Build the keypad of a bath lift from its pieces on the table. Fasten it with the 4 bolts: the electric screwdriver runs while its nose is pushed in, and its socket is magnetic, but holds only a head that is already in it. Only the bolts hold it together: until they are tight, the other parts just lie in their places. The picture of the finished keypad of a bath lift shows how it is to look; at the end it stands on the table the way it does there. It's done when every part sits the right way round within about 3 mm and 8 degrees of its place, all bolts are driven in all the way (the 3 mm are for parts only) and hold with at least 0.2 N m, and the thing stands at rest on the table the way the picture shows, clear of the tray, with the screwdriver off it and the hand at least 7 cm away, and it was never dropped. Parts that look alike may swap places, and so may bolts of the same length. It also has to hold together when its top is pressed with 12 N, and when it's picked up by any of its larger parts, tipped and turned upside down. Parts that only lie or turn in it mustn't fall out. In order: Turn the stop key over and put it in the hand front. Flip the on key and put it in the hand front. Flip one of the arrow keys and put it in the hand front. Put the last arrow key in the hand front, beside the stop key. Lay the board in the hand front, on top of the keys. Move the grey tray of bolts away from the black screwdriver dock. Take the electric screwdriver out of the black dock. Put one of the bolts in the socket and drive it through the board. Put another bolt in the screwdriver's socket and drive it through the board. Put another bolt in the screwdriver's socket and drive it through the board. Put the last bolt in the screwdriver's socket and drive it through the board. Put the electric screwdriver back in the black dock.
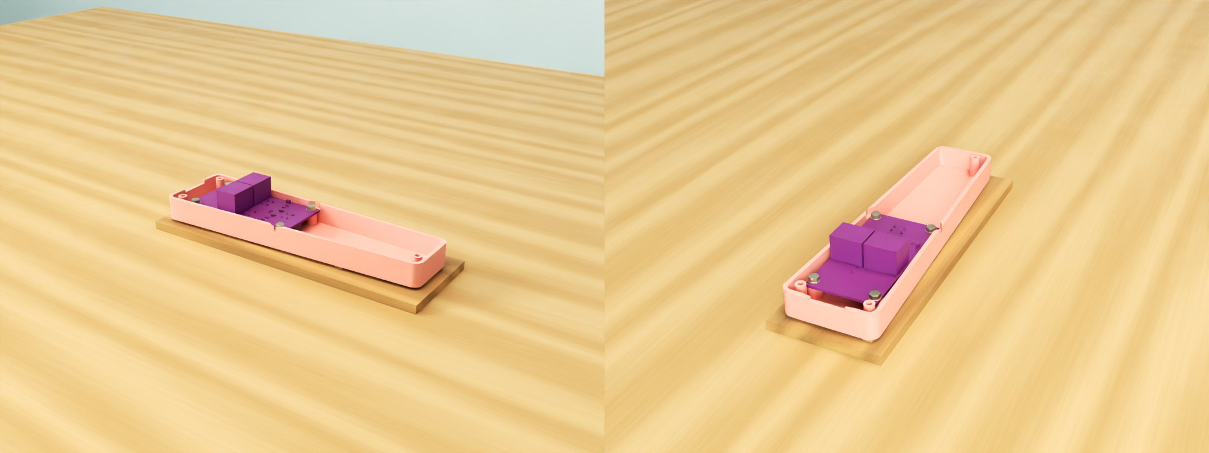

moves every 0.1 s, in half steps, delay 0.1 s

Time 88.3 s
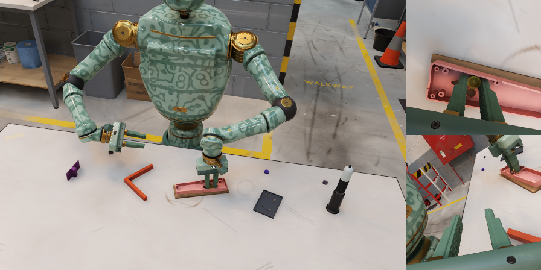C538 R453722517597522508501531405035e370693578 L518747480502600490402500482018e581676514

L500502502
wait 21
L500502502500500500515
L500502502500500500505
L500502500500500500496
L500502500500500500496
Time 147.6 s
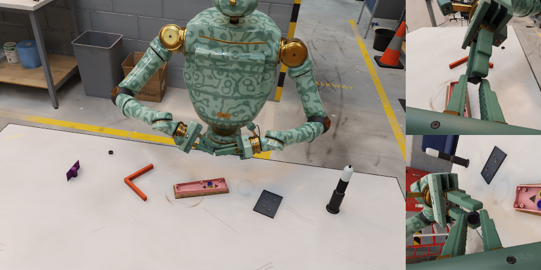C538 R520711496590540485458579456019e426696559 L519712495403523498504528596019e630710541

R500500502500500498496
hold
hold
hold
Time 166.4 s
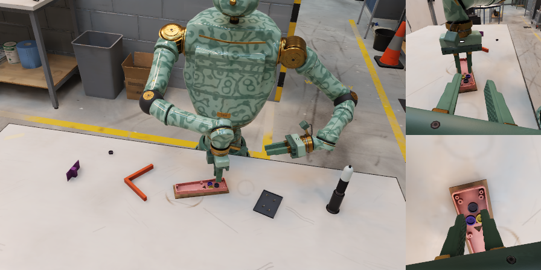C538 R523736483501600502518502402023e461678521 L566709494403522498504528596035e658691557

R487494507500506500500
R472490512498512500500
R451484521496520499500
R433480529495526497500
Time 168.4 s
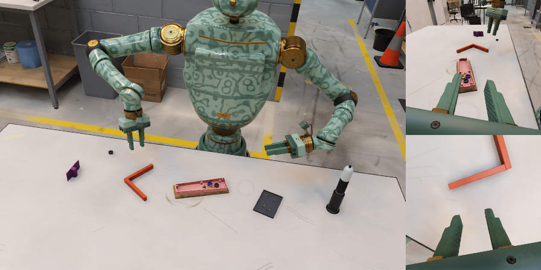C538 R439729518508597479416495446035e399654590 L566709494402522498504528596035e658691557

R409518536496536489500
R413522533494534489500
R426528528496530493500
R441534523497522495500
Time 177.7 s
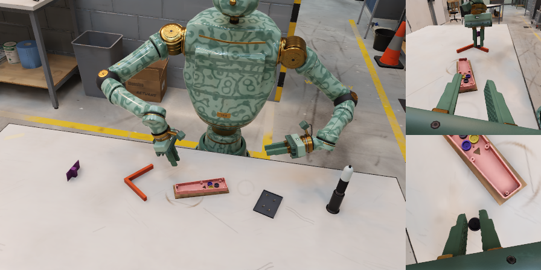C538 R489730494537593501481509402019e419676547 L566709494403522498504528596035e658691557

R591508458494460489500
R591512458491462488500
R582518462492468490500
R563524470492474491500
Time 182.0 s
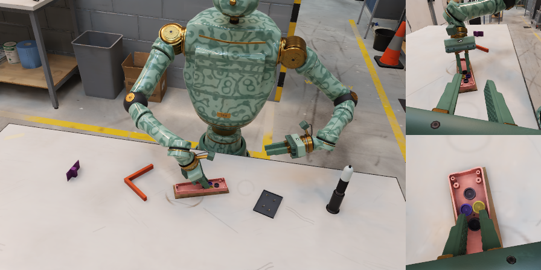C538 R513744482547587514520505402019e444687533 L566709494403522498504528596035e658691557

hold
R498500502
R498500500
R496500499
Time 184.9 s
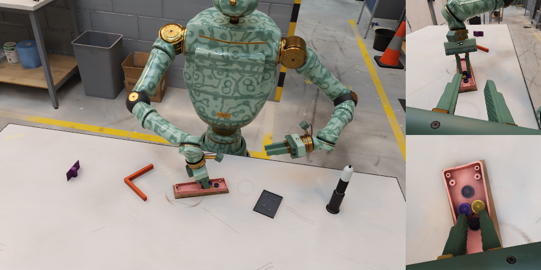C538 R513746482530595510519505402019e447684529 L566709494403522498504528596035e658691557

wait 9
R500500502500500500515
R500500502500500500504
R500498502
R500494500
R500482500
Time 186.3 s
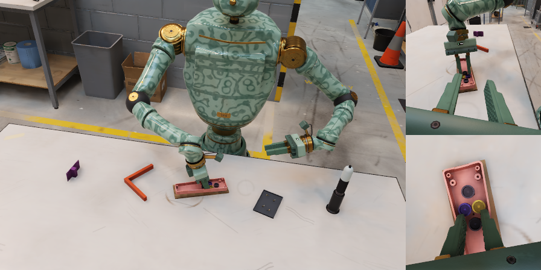C538 R513745482530595510519505402023e447684529 L566709494403522498504528596035e658691557

R498464500
R498452500
R500454500
R500468502
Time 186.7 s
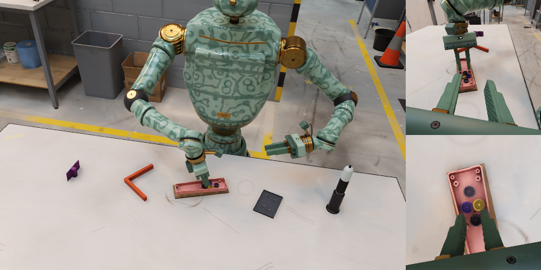C538 R513738482530595510519504402023e445680528 L566709494402522498504528596035e658691557

R500484502
hold
hold
hold
hold
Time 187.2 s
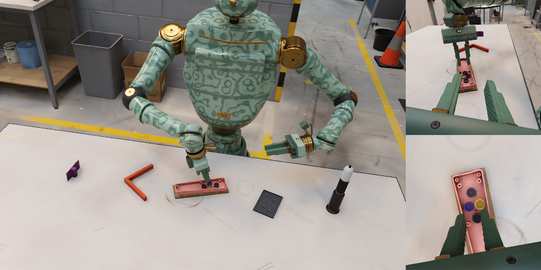C538 R513735482530595510519505402023e444679527 L566709494403522498504528596035e658691557

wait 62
R496498501500500500511
R486498503500502502500
R470496504500504502513
R444492508500506502500
R422490509500508502511
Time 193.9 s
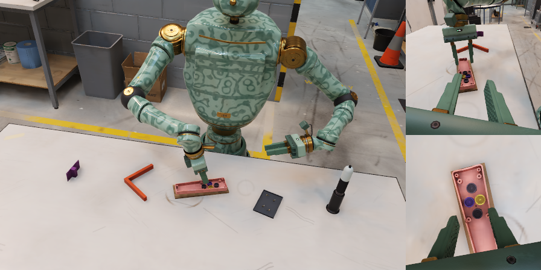C538 R508734483529595510517505402044e439678530 L566709494402522498504528596035e658691557

R406488510500510502500
R398488512501510504511
R394490512501510504500
R396492512501510504511
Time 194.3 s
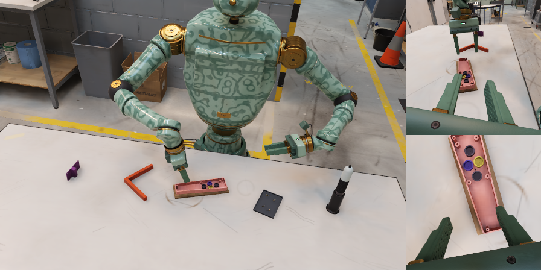C538 R488732485528596508510505401066e425674539 L566709494402522498504528596035e658691557

R396492512501510504500
R396490512500512502511
R394492512500512502500
R396496512501510504510
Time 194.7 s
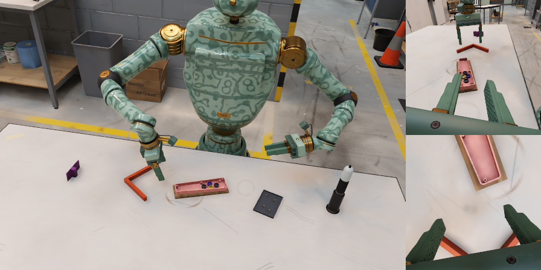C538 R466730487527596505501505400088e414671550 L566709494402522498504528596035e658691557

R397498514501510504500
R395498516499512504500
R395496514499512504500
R397498514501512504500
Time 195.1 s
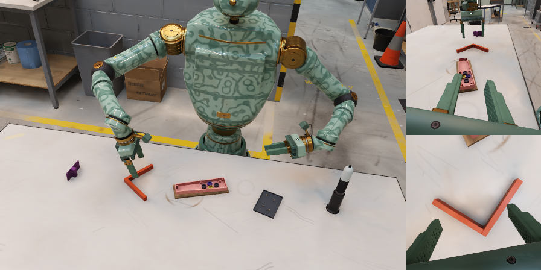C538 R443730490525597503493505400098e408667559 L566709494402522498504528596035e658691557

R396500512500512502500
R394504512498510502500
R392504513499510504500
R394502512499512504500
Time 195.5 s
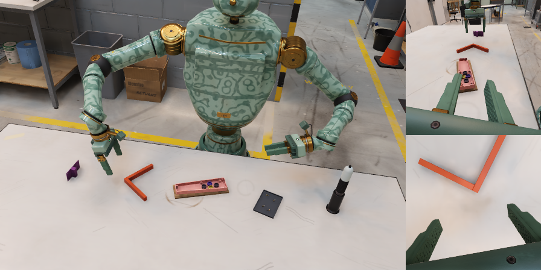C538 R421730493523597501485504401098e405665566 L566709494403522498504528596035e658691557

R396500512499512504500
R396502512499512504500
R400506511498510502500
R410510509498510502500
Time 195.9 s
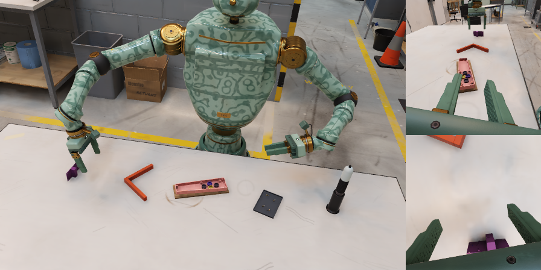C538 R398731496521598499476504403098e404664567 L566709494403522498504528596035e658691557

R430520507
R454526504501506504500
R480526500
R494520499
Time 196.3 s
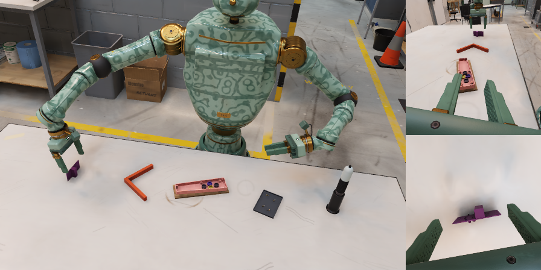C538 R385735497520598498471504404098e406667563 L566709494403522498504528596035e658691557

R500512500
hold
hold
hold
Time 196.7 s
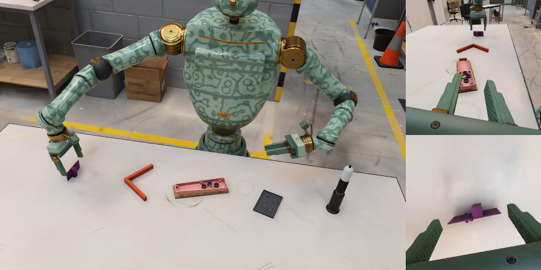C538 R385737497520598498471503404098e406667563 L566709494403522498504528596035e658691557

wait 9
R500502500
R502512500498500498500
R504522501
R502526502
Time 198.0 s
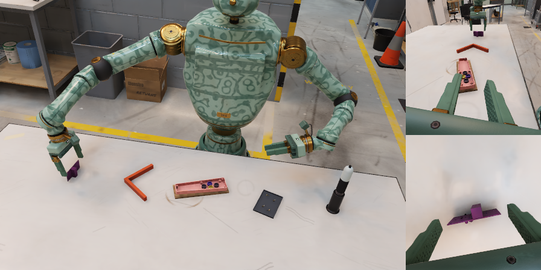C538 R385739497520598497471503404098e407668563 L566709494403522498504528596035e658691557

R500524500
R500520502
R500514502
R500508500
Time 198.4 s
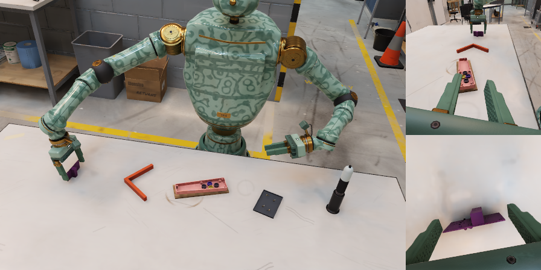C538 R385744497520598497471503404098e408671562 L566709494403522498504528596035e658691557

R500504500
hold
hold
R500498500500500500496
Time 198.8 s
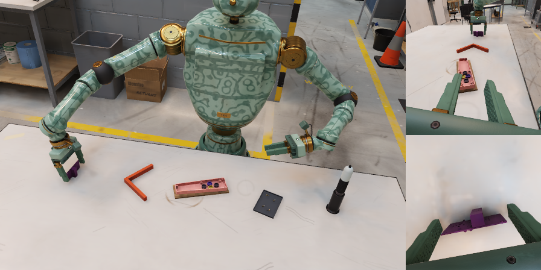C538 R385745497520598497471503404098e408671561 L566709494403522498504528596035e658691557

hold
R500500500500500500496
hold
R500498502500500500496
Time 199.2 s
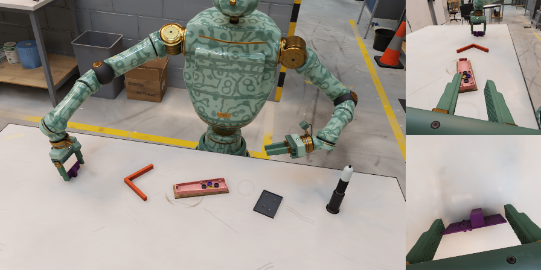C538 R385745497520598497471503404090e408671561 L566709494403522498504528596035e658691557

hold
R500500500500500500496
R500500500
R500500500500500500496
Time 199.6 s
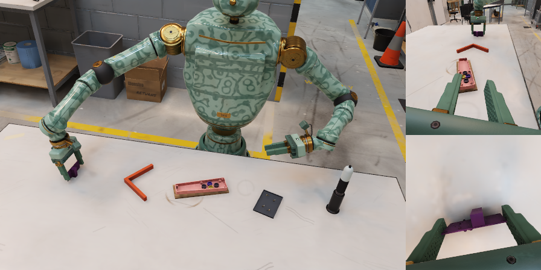C538 R385745497520598497471503404083e408671561 L566709494402522498504528596035e658691557

hold
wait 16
L500500500500500500503
R500496500 L498500500502500500500
R502488500 L496498501504500499496
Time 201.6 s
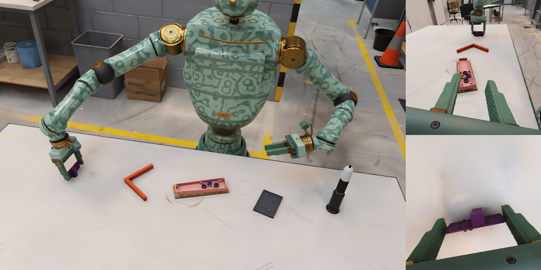C538 R385745497520598497471503404083e408671561 L566709494403522498504527596038e658691557

R504472501 L490498500506500499500
R506456501e484474514 L484498501510500498500
R523446501501498496500 L478498501514500497500
R547446500505498493500 L477498497515500495500
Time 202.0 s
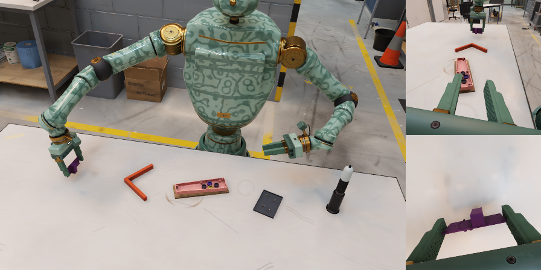C538 R387737497521598497472503404083e405666564 L562709494403524500505521598033e657691554

R569456499506496491500 L477498497515500495500
R586466500508496488500 L475496497516498497497
R600476501509494486500 L475496499516498497500
R607482502511494485500 L475498499515500495500
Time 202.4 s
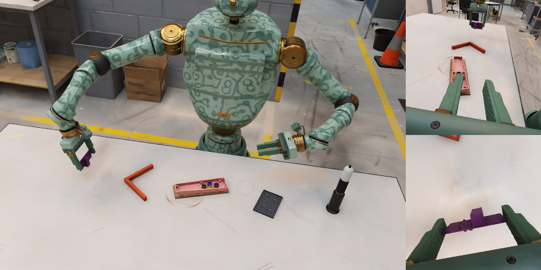C538 R405729497528596502475510404083e404664567 L557708494404527502505509599030e656691549

R610484499511494485500 L475498499515500495500
R612484497511494485500 L475498497515498495500
R612484496509494486500 L475496499515498495500
R610484497509494486500 L477496499515500495497
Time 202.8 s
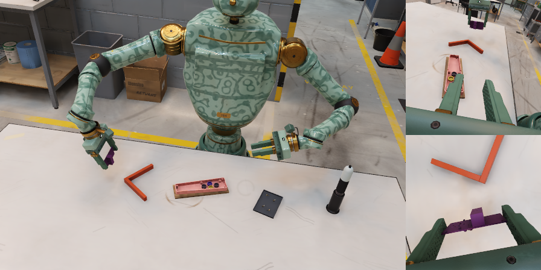C538 R428726496536593511480519404083e406665563 L551708493405530505504497600030e654691543

R610484499509494486500e514502470 L477496499515500495507
R610484499509496486500 L475498499515498495500
R612482498509496484500 L473498500515498495500
R611482501509494484500 L475498499515498495500
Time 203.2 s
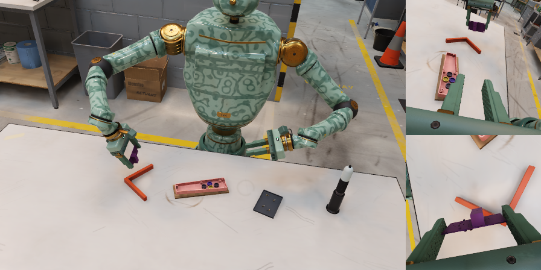C538 R451723496545587518486527405083e409666556 L546707493406533508503485599027e651691538

R608480499509494486500 L475498497515498495500
R608480499509496486500 L475496497515498495500
R606482500509496486500 L475496499515498495500
R605484502509496486500 L475496499515498495500
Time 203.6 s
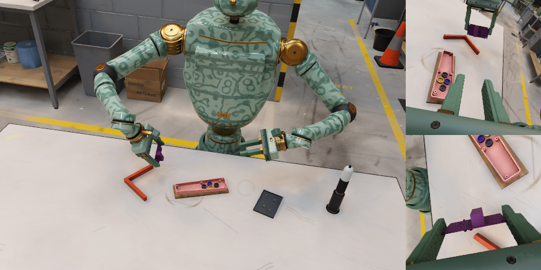C538 R474719496553581526493535407083e415669548 L540707492407535511501474597027e647691533

R605484502509496486500 L475496499515498493500
R605482502507496486500 L477496499515498493500
R604480500507494486500 L477498499515498493500
R606480498509496484500 L475500499515498495500
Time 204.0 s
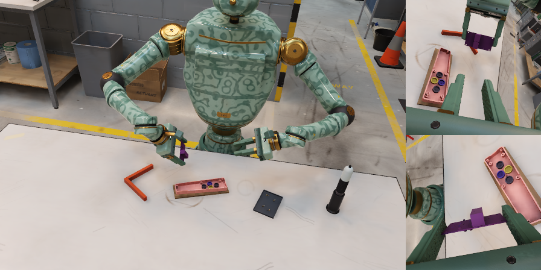C538 R497716496559573533500541409083e424672539 L535706492409539513498463593027e644691528

R604482496509496486500 L473500500513498495500
R598484497507496486500 L471504500511498496500
R580486499504498489500 L470506502507498496500
R557488500502498491500 L469508507
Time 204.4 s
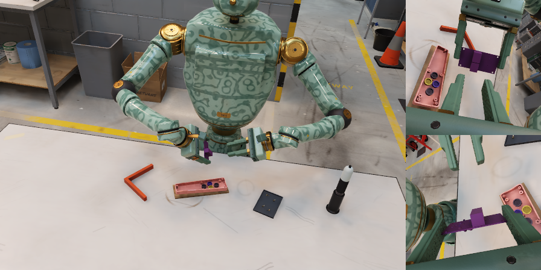C538 R517712495565565539507546411083e436675530 L529707492410540516496455589027e639692524

R533490501503500495500 L473508506502500498500
R515494501502500498500 L480506504
R504498501 L490504502
hold
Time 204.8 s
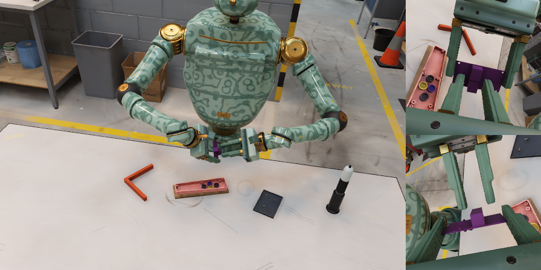C538 R522711495566563540508547412083e439676529 L524709492410541516495454589027e635693522

hold
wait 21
L498500502
L495502505
L491504506
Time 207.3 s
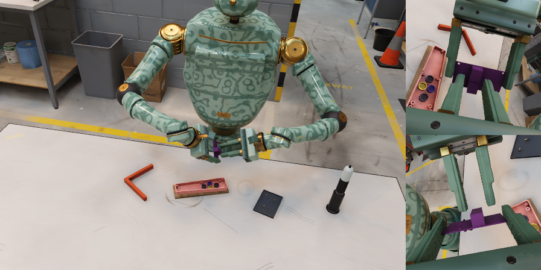C538 R522711495566563540508547412083e439676529 L524709493410541516495455589027e635693522

L489506504
L488504503
L490504502
L492502502
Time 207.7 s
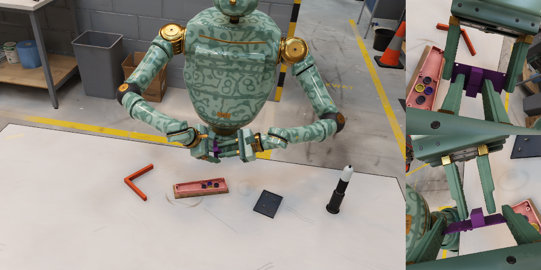C538 R522711495566563540508547412083e439676529 L522710493410541516495455589027e633695522

hold
hold
L500500502500500500494
hold
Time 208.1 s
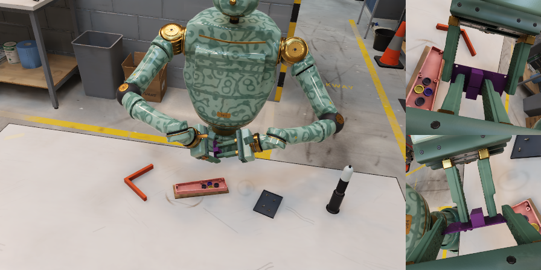C538 R522711495566563540508547412083e439676529 L521711493410541516495455589027e633695522

hold
L500498500500500500494
hold
L500498500500500500494
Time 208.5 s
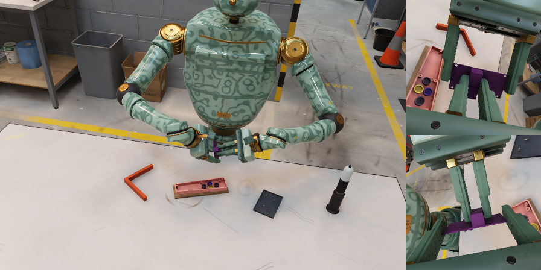C538 R522711495566563540508547412083e439676529 L521711493410541516495454589016e633695522

hold
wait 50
R500500502500500500515
hold
L500500502
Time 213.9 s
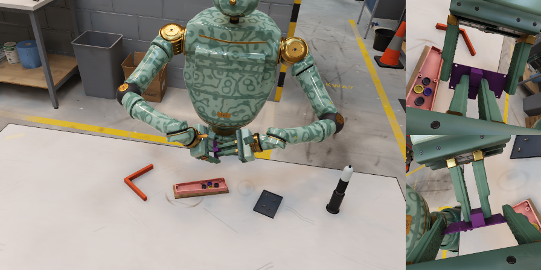C538 R522711495566563540508547412098e439676529 L521711493410541516495454589015e633695522

hold
hold
R498496500
R498496498
R491488494
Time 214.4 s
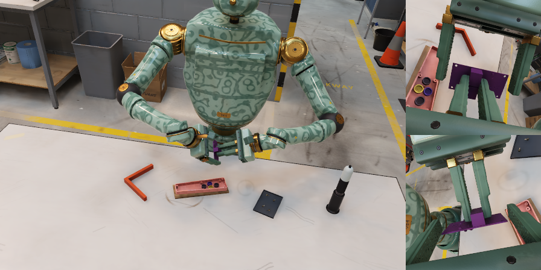C538 R522711495566563540508547412098e439676529 L521711494410541516495454589015e633695522

R481478488
R466474487 L500502500501498496500
R457476489 L498506498506494491500
R444490504 L497510495514488481500
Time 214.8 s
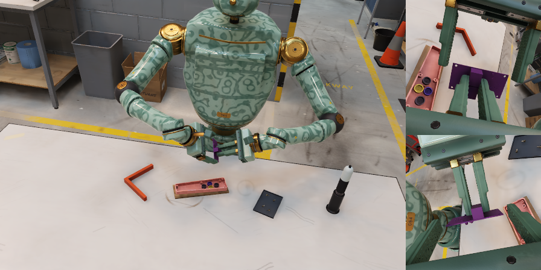C538 R516707493566563540508547412098e436672529 L521711493411543516493454588015e633694521

R435508522 L494516493520484471500
R426526538e443502547 L494520493525478464500
R423536549 L496522491528474459500
R420540554 L498522490528470459500
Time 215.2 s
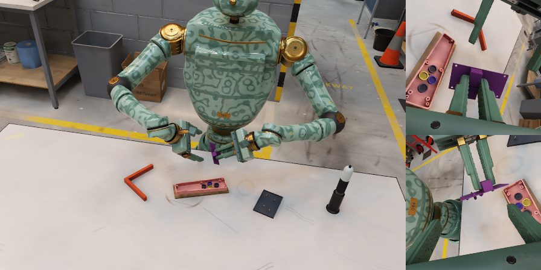C538 R502710498566564539508546412098e424673539 L520715492420559512471444578015e629688513

R418542556 L498522490526468460500
R420542554 L498522490524466458500
R423542551 L497522488522464459500
R432538545 L497522488520462459500
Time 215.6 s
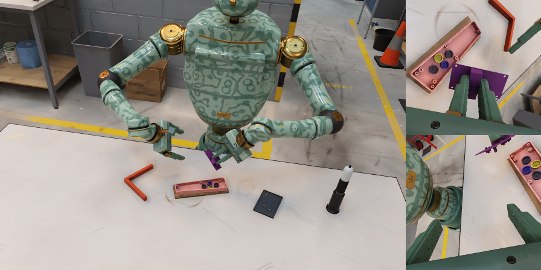C538 R485719509566564539508546412098e414674553 L519721489438578508438445556015e621682505

R444530536 L500520490516460460500
R464518522 L500518490514458460500
R484508510 L500518490512458463500
R495502503 L500520490509456463500
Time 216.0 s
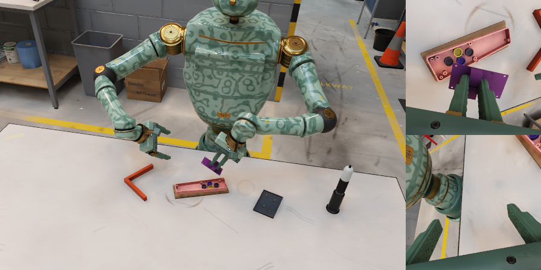C538 R475724516566563539508546412098e410674560 L519725486462592503411462527015e610675498

R498500502 L500518490504456462500
L500518490503458465500
L500520492501460467500
L501526494499468476500
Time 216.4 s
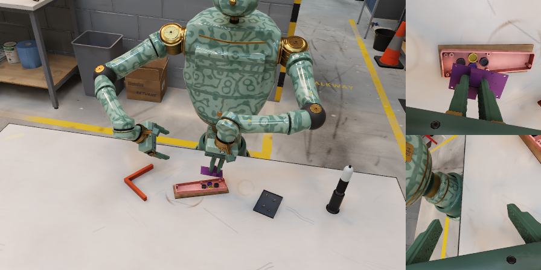C538 R474725516566564540508547412098e410674560 L519730484487599499401487496015e596669495

L501530496499478484500
L502534498500488490500
L500534500
L500528500
